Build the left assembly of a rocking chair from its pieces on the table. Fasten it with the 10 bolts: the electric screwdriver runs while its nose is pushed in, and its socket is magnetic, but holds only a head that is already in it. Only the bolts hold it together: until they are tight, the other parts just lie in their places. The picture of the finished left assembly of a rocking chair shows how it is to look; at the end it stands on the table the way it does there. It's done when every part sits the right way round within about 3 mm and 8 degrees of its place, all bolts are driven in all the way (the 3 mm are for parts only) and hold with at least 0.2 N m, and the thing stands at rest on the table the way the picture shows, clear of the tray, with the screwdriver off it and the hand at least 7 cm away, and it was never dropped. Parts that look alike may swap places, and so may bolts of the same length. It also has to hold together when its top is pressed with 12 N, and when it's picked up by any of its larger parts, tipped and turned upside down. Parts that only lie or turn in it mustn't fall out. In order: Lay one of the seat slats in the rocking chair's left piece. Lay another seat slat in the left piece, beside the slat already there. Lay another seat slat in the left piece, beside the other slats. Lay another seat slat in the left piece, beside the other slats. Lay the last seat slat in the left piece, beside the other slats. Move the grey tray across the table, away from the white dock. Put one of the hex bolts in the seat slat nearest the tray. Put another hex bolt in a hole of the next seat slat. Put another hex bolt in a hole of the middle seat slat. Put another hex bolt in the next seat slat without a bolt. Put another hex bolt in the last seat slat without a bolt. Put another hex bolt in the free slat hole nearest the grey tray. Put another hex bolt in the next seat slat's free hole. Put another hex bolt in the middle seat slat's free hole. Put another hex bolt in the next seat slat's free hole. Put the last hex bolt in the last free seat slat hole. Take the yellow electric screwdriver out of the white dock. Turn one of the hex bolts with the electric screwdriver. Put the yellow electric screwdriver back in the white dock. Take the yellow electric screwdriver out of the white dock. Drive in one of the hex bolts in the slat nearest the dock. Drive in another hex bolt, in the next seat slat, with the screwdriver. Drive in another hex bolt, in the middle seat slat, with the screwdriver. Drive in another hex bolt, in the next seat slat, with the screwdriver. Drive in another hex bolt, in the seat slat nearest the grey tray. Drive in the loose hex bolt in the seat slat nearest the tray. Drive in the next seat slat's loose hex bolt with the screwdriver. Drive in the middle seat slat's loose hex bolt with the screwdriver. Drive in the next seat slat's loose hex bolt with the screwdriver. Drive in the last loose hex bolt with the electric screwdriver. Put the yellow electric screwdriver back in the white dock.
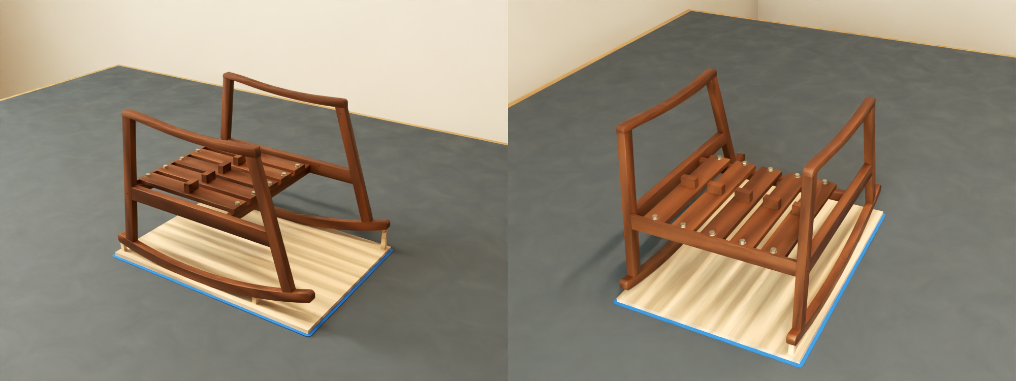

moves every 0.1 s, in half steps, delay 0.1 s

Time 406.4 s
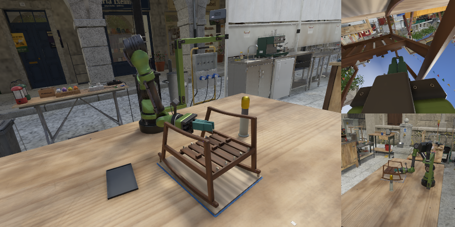C520 R534568391581496442558500581006e469495422

hold
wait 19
R502502501
R502504501
R500504500
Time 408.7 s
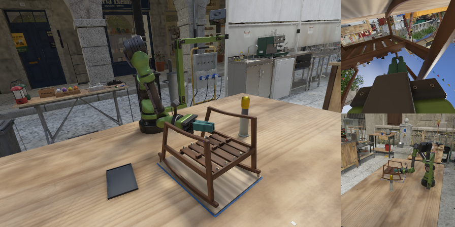C520 R534569391581496442558500581006e469495422

R500504500
R500504500
R500504500
R500504500
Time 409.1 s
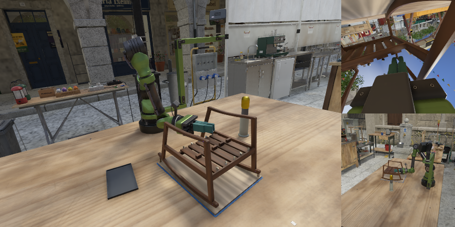C520 R534570391581496442558500581006e469496421

R498504499
hold
R500504500500500500500
hold
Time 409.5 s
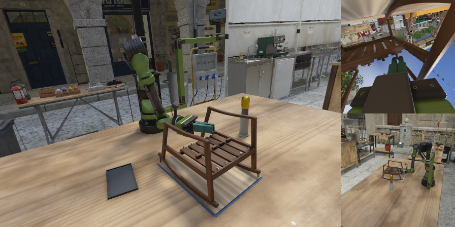C520 R534570391581496442558500581006e469497420

R501502498
hold
R501502498
R500504500500500500515
